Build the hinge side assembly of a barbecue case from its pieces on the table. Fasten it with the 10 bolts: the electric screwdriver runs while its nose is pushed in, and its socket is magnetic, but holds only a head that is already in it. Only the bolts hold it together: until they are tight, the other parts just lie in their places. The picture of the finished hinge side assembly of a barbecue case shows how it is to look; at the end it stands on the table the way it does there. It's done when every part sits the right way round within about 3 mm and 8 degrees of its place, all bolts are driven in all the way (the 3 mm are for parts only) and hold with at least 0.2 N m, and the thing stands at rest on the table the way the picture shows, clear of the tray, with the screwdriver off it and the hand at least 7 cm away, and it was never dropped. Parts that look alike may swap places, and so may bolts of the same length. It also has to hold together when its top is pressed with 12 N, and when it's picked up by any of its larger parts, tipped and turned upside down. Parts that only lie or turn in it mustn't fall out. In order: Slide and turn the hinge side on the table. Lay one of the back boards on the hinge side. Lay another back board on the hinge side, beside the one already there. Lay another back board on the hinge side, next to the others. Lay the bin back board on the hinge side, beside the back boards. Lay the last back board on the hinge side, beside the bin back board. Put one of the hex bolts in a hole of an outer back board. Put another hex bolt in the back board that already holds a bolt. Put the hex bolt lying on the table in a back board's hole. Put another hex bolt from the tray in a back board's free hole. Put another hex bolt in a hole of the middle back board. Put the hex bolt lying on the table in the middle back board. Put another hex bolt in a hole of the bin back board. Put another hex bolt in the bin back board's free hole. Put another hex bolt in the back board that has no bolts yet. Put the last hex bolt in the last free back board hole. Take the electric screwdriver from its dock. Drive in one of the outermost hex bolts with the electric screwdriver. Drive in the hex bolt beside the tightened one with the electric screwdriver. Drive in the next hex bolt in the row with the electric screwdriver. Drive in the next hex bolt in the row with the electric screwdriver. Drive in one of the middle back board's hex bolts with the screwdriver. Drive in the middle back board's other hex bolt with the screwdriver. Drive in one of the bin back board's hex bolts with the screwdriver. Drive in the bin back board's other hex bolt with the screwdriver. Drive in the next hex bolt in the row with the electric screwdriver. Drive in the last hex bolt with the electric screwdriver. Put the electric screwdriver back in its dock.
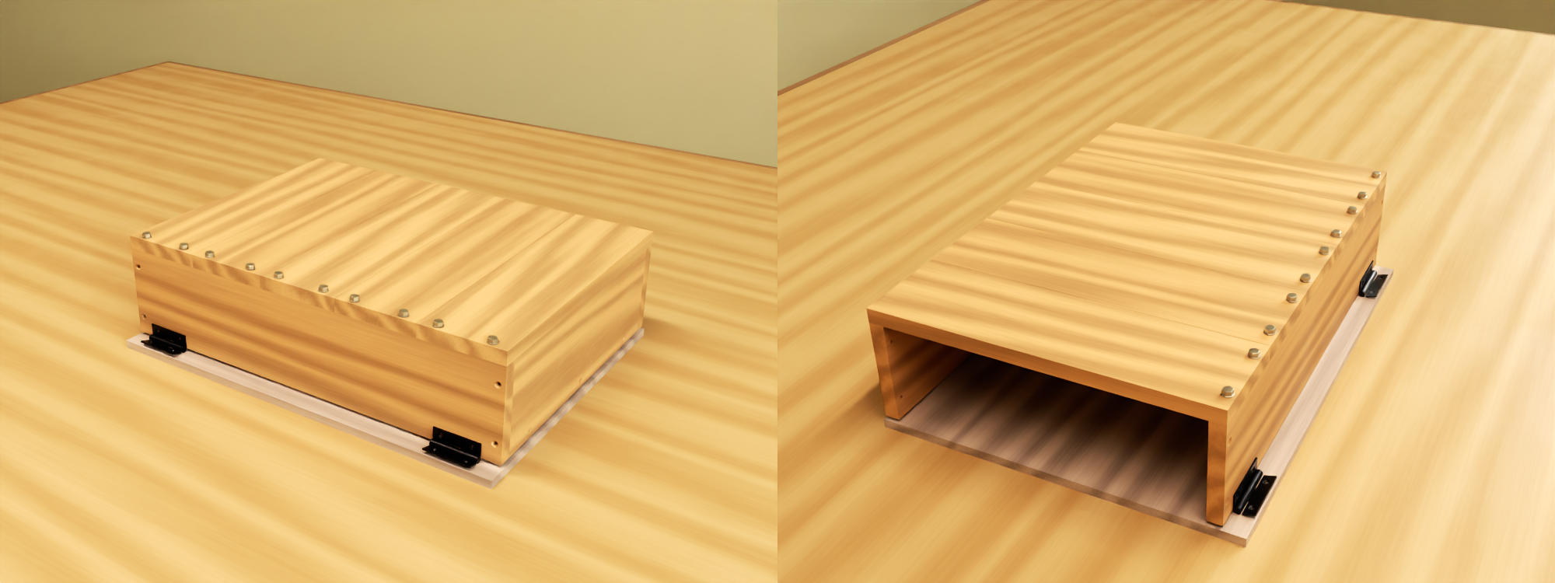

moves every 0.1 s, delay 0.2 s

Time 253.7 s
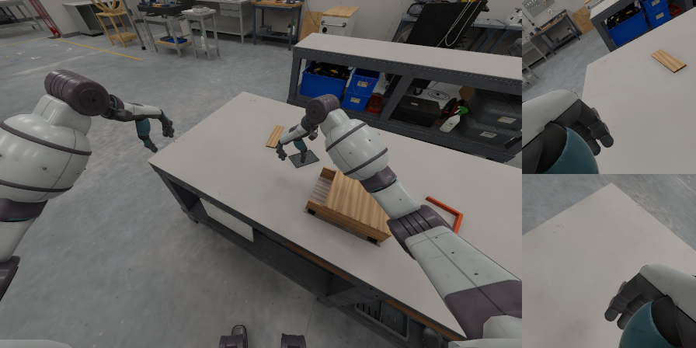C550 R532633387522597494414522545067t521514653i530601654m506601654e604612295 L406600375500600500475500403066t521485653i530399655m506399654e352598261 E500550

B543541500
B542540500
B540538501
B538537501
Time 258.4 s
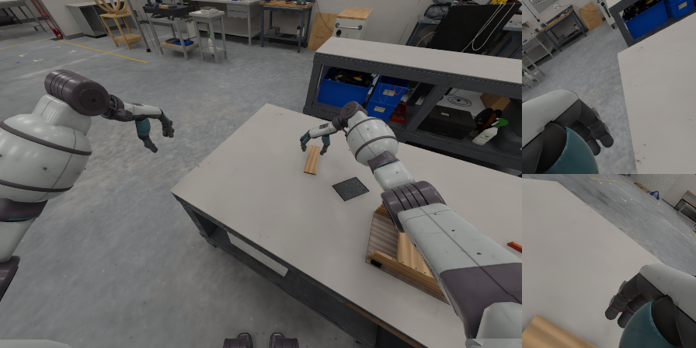C551 R568655424498600500406498533072t521512653i530604654m506604654e598600309 L406600375500600500475500403066t521485653i530399655m506399654e352598260 E500550

hold
hold
hold
hold
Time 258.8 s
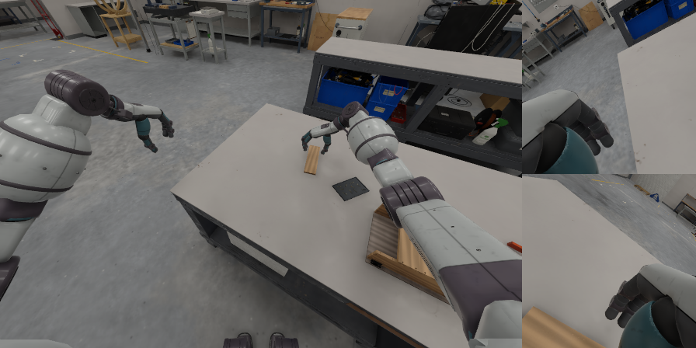C550 R569656425498600501406498533072t521512653i530604654m506604654e597599310 L406600375500600500475500403066t521485653i530399655m506399654e352598261 E500550

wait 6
Re506494501
Re511490501
hold
Re505496501
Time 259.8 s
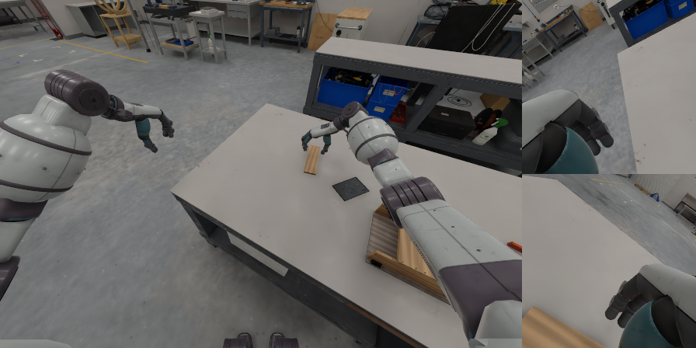C551 R569656425499600500406499533072t521512653i530604654m506604654e600597310 L406600375500600500475500403066t521485653i530399655m506399654e352598260 E500550

R500501500
hold
hold
hold
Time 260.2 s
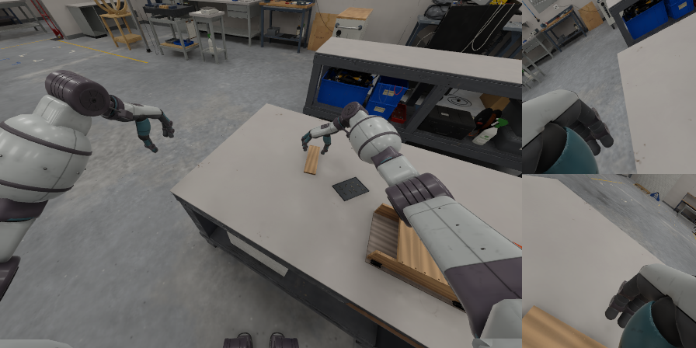C551 R569656425499600501406499533072t521512653i530604654m506604654e601596310 L406600375500600500475500403066t521485653i530399655m506399654e352598261 E500550

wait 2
R500504499
R501511498499498500500
R502520498499497500500
R502525498500497500500
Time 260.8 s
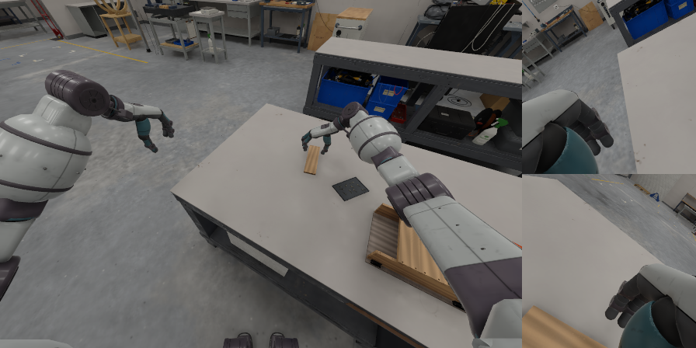C551 R569657425499600500406498533072t521512653i530604654m506604654e600597310 L406600375500600500475500403066t521485653i530399655m506399654e352598261 E500550

R502525497500498500500
R501518498
R500509500
hold
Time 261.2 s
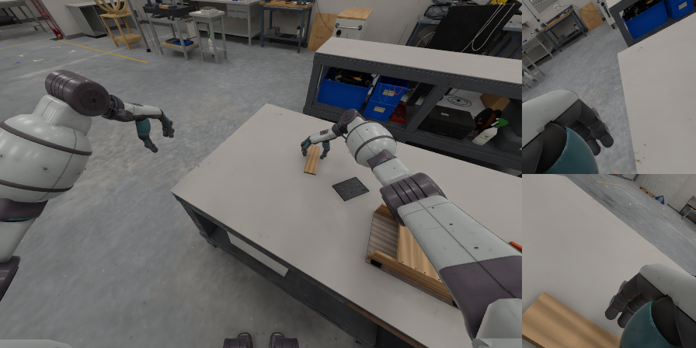C551 R570667424498600499405498530072t521512653i530604654m506604654e597598311 L406601375500600500475500403066t521485653i530399655m506399654e352598260 E500550

hold
hold
hold
hold
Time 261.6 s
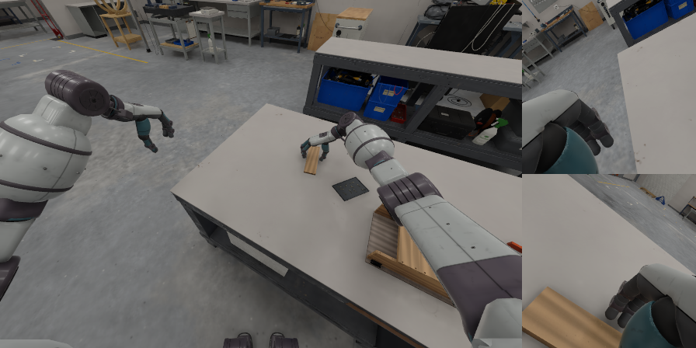C551 R570668424498600500405498530072t521512653i530604654m506604654e596598311 L406600375500600500475500403066t521485653i530399655m506399654e352598261 E500550

R500501500
R500502500
R500503500t500503500i500497500m500497500
R500502500t500505500i500495500m500495500
Ri500495500
Rt500504500i500495500m500495500
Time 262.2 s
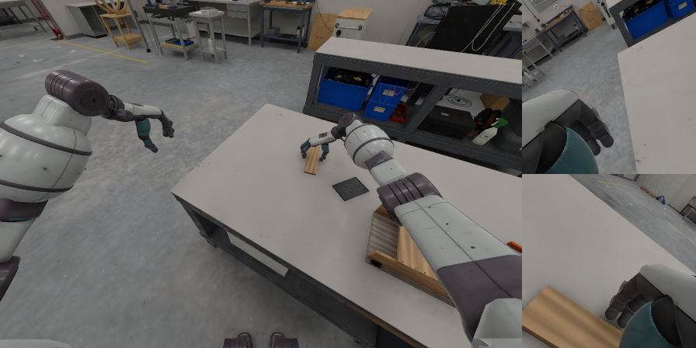C551 R570669424498600500405498530069t521513653i530603654m506603654e596598311 L406600375500600500475500403066t521485653i530399655m506399654e352598261 E500550

Rt500504500i500495500m500495500
Rt500504500i500495500m500495500
Rt500504500i500495500m500499500
R500501500i500499500
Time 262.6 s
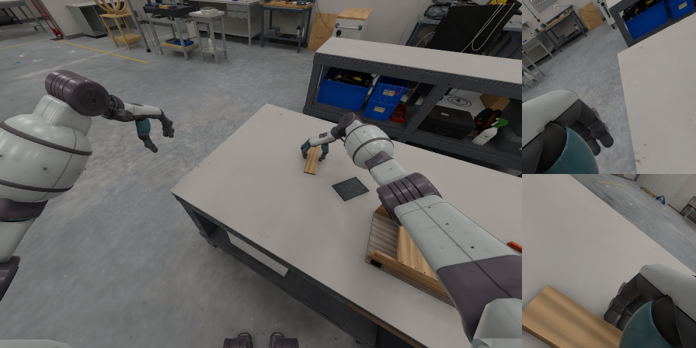C551 R570669424498600500405498530059t522517653i530597654m506597654e596598311 L406600375500600500475500403066t521485653i530399655m506399654e352598261 E500550

R500503500t500508499i500496499m500498499
R500505500t501513498i500493499m500496499
hold
Rt501514498i500492499m500495499
Ri500491499m500494499
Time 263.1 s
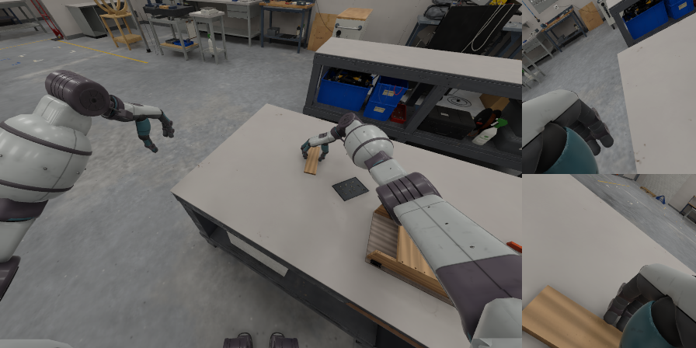C550 R570669425499600500405499530057t522519653i530595654m506596654e595598312 L406601375500600500475500403066t521485653i530399655m506399654e352598261 E500550

hold
hold
Rm500496500
hold
hold
Ri500492499
R500505500
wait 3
Rm500495499
hold
Re481515499
hold
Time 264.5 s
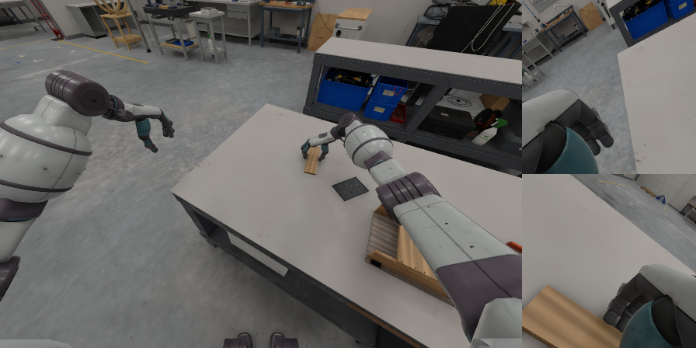C550 R570669425499600500405499530056t522518653i530595654m506595654e595598312 L406600375500600500475500403066t521485653i530399655m506399654e352598261 E500550

hold
hold
Rm500496499
hold
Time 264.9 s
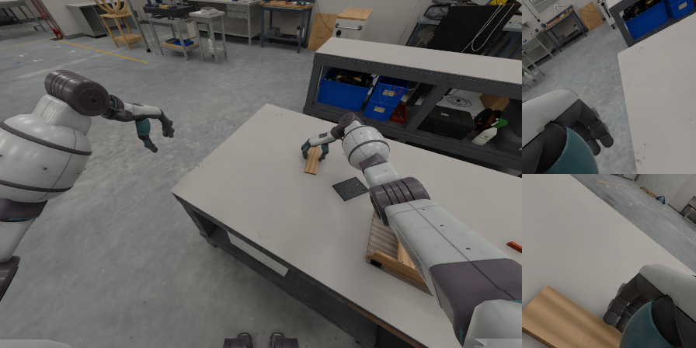C550 R570669425499600500404499530056t521518653i530594654m506595654e591601311 L406600375500600500475500403066t521485653i530399655m506399654e352598261 E500550

hold
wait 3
R502505499
R505505498500503501500
R511505497500506500500
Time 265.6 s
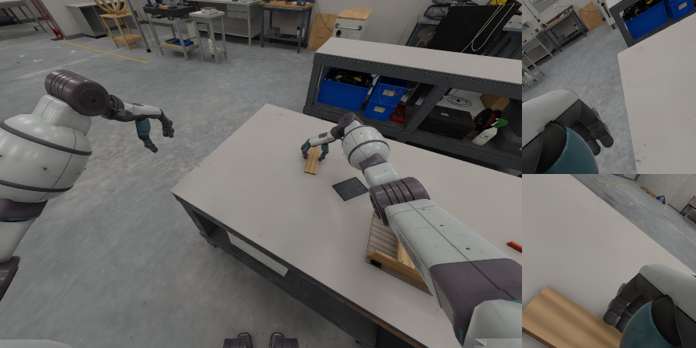C550 R570669425499600500404499530056t521518653i530594654m506595654e591601311 L406600375500600500475500403066t521485653i530399655m506399654e352598261 E500550

R520505496500510500500t502513499
R529505495500514500500m500494499
R536506494500517500500
R538506493500519500500i499490499
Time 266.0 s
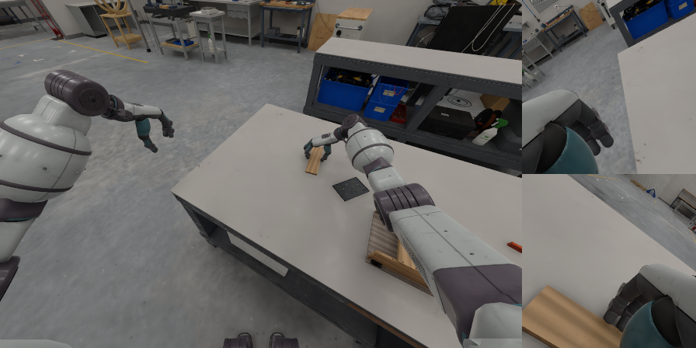C550 R577669423498600500409499541056t522520653i530596654m506596654e596605306 L406600375500600500475500403066t521485653i530399655m506399654e353598261 E500550

R540506493499520500500
R541506493500520500500
R541506493500520500500
R541506492500521500500
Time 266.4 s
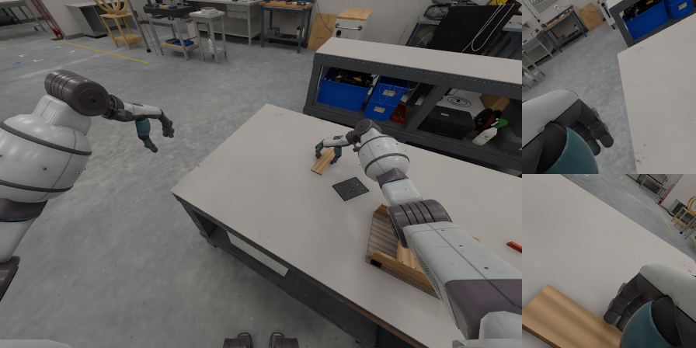C550 R591669421498600500423498564056t522520653i530596654m506596654e605610297 L406600375500600500475500403066t521485653i530399655m506399654e352598261 E500550

R540506493500521499500t500512499
R541506493500520499500i500490499
R540506493500520500500
R541506493500520500500
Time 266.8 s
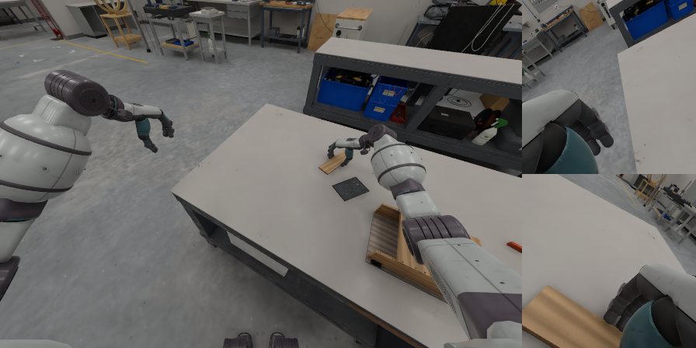C550 R606669419498600500444499583056t522520653i530596654m506596654e612613288 L406600375500600500475500403066t521485653i530399655m506399654e352598261 E500550

R540506493500520499500
R540506492500521499500
R541506492500521499500
R540506492499520499500
